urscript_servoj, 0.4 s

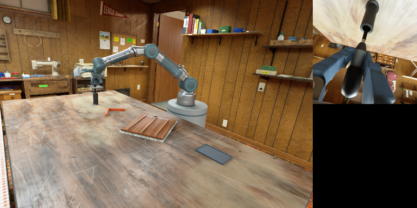R joints 24 49 64 -56 63 99, 640 -474 943, -10 -76 -64, 99 -13 0, 30. Torso joints 54. Base. Camera 1184 916 1213, -64 -72 -28, -76 65 7
servoj([0.4227, 0.8524, 1.1236, -0.9708, 1.0952, 1.7247])
rq_move(170)
set_torso([0.054])
set_base([0.000, 0.000, 0.0000])

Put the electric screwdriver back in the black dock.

servoj([0.4232, 0.8599, 1.1382, -0.9801, 1.0834, 1.7445])
rq_move(194)
